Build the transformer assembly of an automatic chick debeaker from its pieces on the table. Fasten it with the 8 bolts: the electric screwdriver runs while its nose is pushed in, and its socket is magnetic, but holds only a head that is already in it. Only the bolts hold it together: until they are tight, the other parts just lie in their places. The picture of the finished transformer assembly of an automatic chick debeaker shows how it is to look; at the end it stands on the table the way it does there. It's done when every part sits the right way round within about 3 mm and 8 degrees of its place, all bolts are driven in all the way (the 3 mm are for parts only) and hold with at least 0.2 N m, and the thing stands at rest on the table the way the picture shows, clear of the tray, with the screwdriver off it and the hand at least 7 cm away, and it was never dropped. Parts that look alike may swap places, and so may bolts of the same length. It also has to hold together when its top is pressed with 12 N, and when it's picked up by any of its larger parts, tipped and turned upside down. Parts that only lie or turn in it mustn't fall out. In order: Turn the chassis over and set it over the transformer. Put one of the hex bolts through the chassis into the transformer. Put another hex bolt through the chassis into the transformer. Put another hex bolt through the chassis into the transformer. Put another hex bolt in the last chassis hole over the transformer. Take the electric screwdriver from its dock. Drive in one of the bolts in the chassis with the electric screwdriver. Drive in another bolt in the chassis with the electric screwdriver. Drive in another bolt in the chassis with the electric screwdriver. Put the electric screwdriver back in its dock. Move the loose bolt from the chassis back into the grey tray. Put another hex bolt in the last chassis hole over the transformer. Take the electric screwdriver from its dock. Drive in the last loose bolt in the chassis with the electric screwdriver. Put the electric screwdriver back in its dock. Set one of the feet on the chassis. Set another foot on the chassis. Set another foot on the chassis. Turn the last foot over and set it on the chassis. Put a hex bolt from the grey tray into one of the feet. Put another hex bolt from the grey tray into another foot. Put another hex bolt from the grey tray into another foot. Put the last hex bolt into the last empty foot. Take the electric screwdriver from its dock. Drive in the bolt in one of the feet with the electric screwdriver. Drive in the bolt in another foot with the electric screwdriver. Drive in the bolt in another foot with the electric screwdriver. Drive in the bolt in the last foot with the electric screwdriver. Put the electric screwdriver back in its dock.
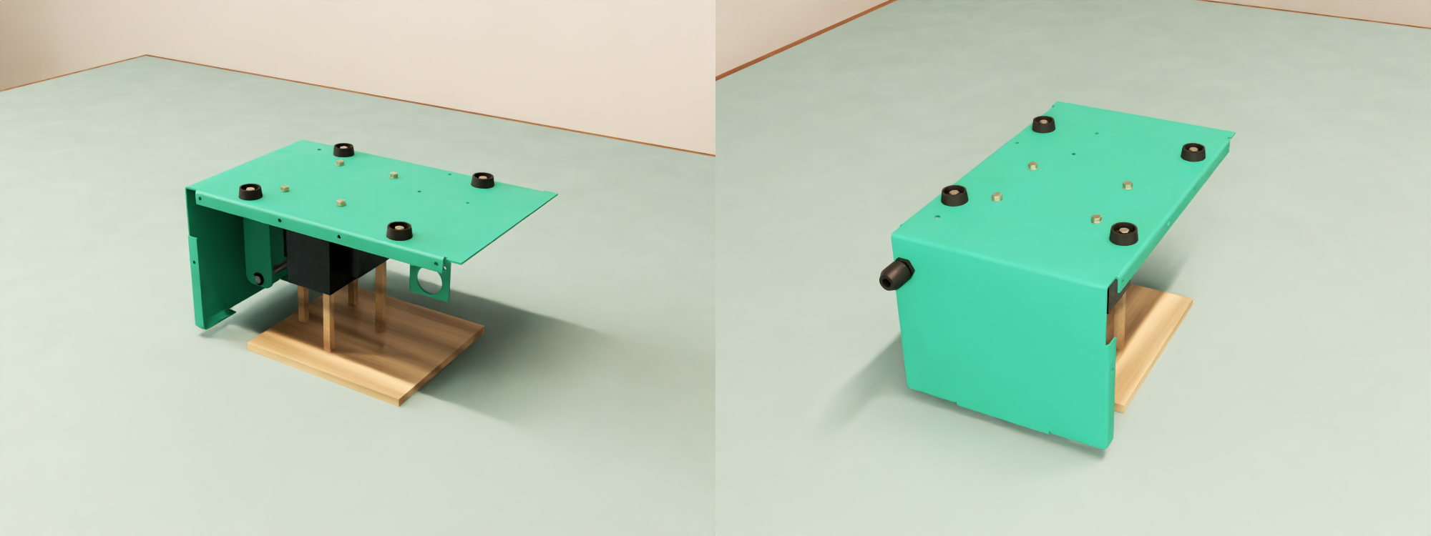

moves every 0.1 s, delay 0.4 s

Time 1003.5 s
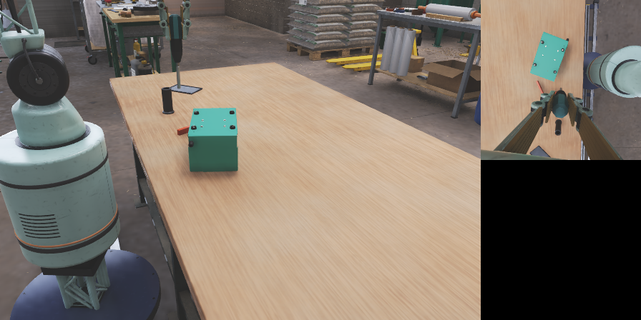C527 R455545535499600503403500475033e362401493

R516510452
R514514460
R511518470
R507518482
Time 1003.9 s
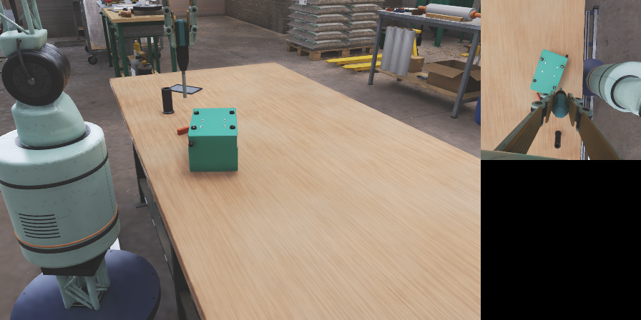C527 R462546515499600503403500475033e363401495

R503515492
R501508499
R501503501
hold
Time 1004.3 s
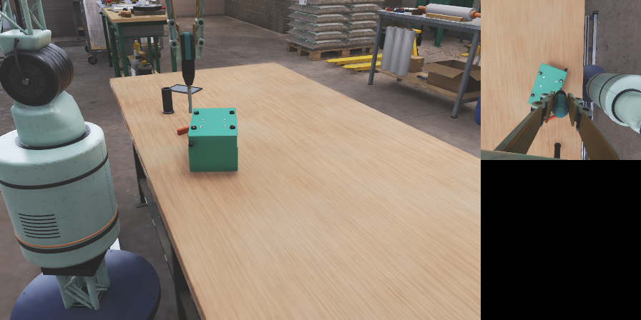C527 R467552503499600501403500475033e369401496

hold
hold
hold
hold
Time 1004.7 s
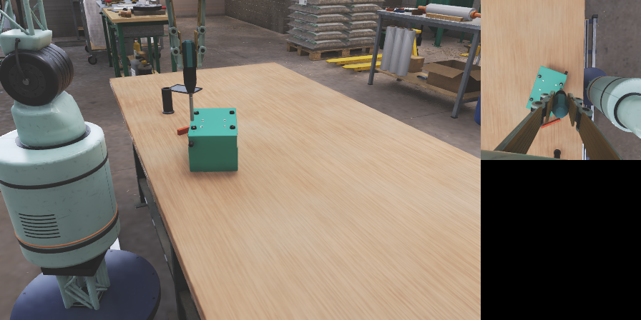C527 R467556502500600499403500475033e372401496

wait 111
R500499501499500500500
R501499502497500500500
R502499503495500501500
R503500504495500501500
R503501505495500501500
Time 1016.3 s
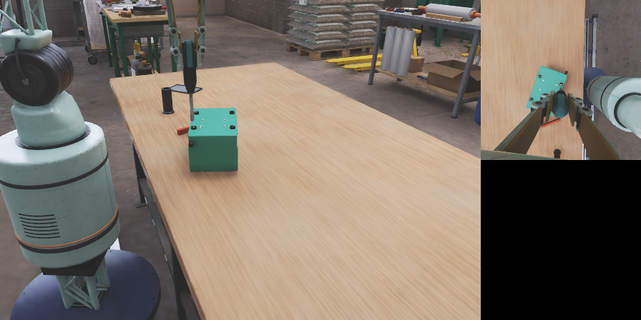C527 R467556502500600499403500475033e372401496

R503502505494500501500
R503502505495500501500
R503502504496500501500
hold
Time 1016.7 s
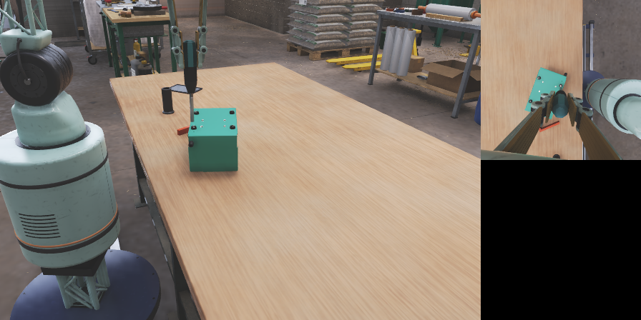C527 R468556503499600493403497475033e374401497

R500500501499500500500
hold
R500499500
hold
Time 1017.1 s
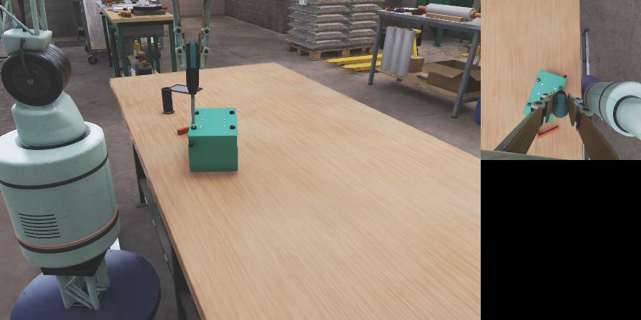C527 R469557505498599484403494476033e379402498

hold
hold
hold
hold
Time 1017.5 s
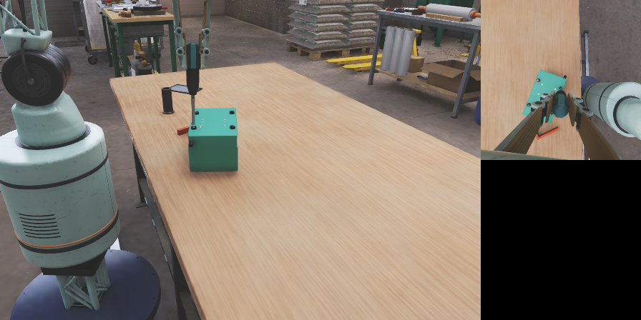C527 R469557505498599483403494476033e380402499

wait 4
R500499500500501500500
R501499500500502500500
R502499500500503500500
R502499500500503500500
hold
hold
hold
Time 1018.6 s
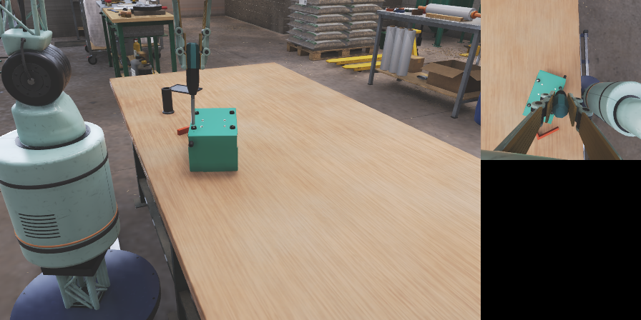C527 R469557505498599484403494477033e380402499

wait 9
R500500500
R500502500
R500502500
hold
hold
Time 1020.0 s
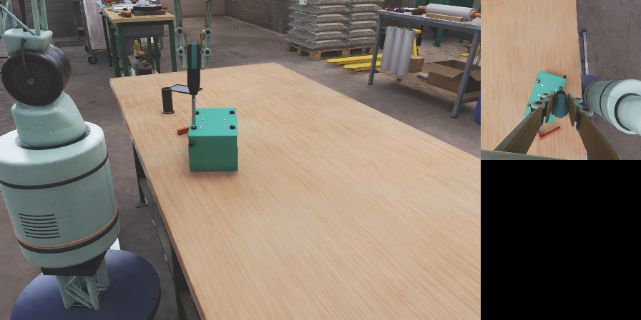C527 R470558505497599484402494479033e381402499

hold
hold
R500500500
R500503500
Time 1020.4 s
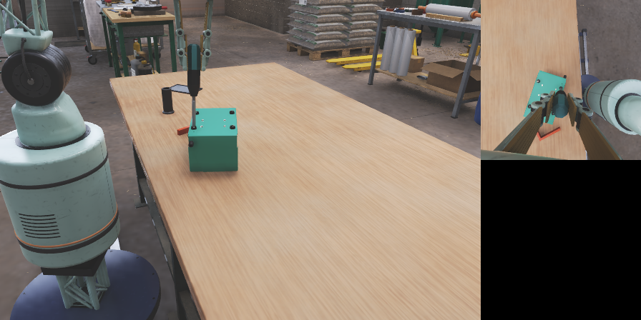C527 R470558505497599484402494479033e382402499

R500504499
R499504498
R500504499
hold
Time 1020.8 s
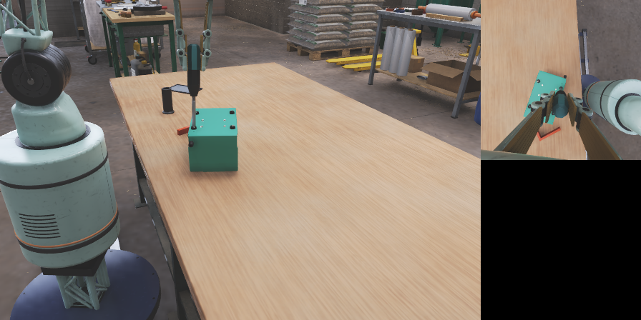C527 R470559505497599484402494479033e382402499

hold
R499503499
R499504497500500499500
R498503493503500499500
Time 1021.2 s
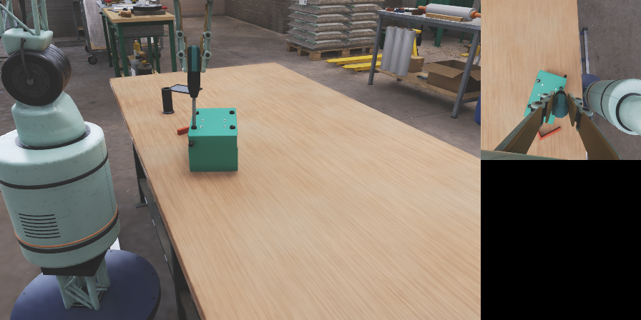C527 R470559505497599485402494479033e382402499

R498502489505500499500
R498502488506500499500
R498502488505500499500
R498503489504500499500
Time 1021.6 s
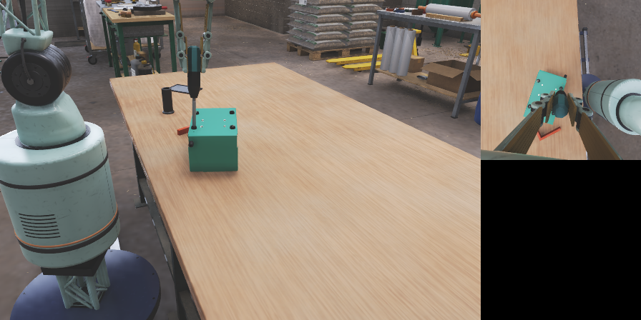C527 R470560504498599485402494479033e382402499

R498503490503500499500
R498502493501501499500
R499503496499500500500
R499503498498500500500
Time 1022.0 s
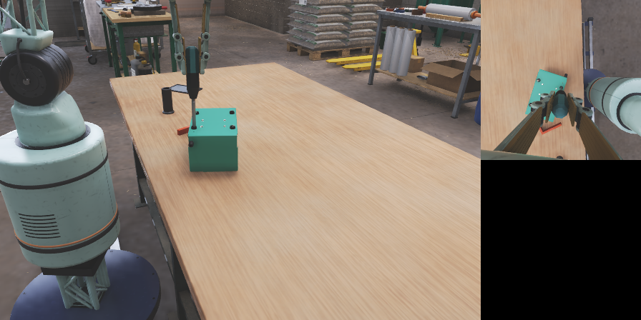C527 R469559500499600497402498479033e378401497

R499504499
hold
hold
R500504499
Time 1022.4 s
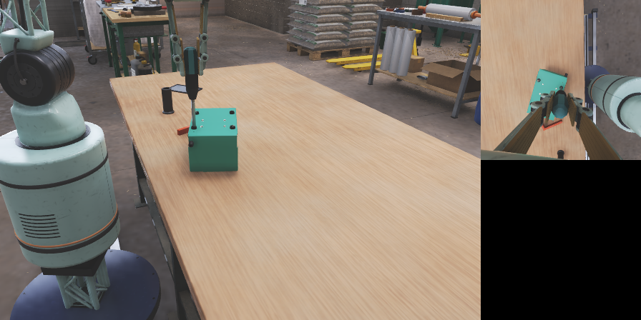C527 R469559497500600503402500479033e376401496

hold
hold
hold
hold
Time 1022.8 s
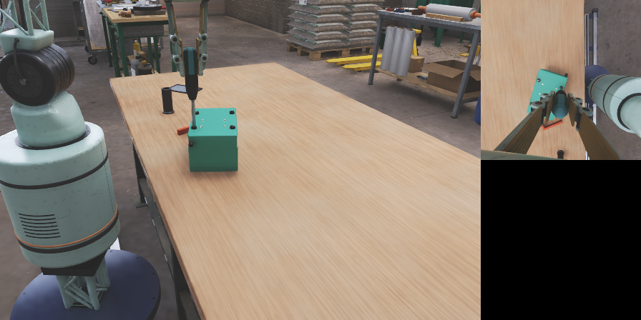C527 R469559497500600503402501479033e376401496

R499505499
hold
R499504499
hold
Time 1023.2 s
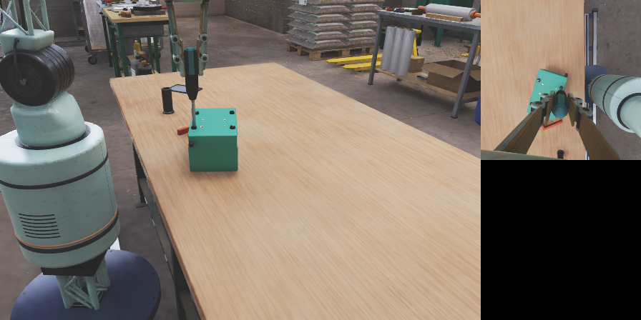C527 R469559497500600503402501479033e377401496

hold
hold
hold
R500505499
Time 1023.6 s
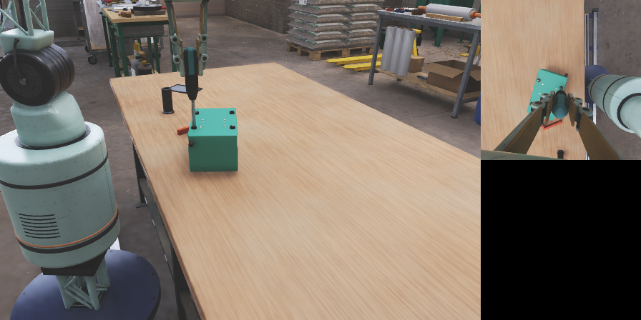C527 R469559497500600503402501479033e376401496

hold
hold
hold
hold
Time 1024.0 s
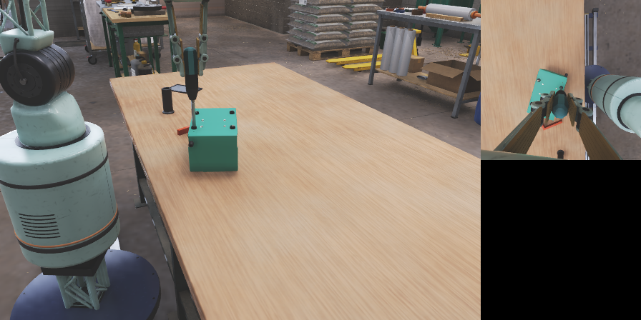C527 R469559497500600503402501479033e376401496

hold
hold
hold
R499504499
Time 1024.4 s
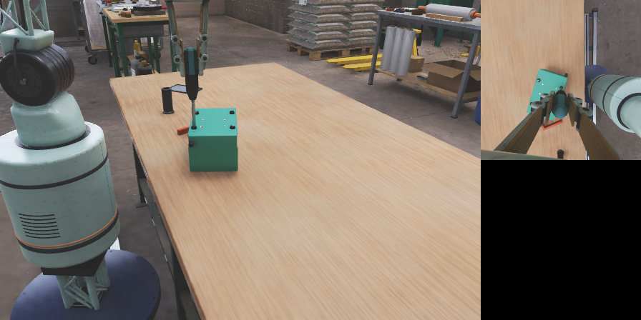C527 R469560497500600503402500479033e377401496

hold
hold
hold
R500505499
